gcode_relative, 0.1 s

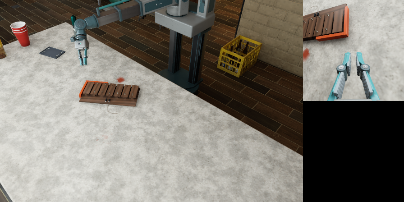R 841 -62 73, 46 58 -67, 60 -76 -25, 10. Base. Camera 1465 1122 936, -52 -51 -68, -70 72 0

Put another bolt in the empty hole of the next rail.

G91 G1 X0.4 Y-21.9 Z-0.3 A-1.7 B2.7 C-1.6 S10.3
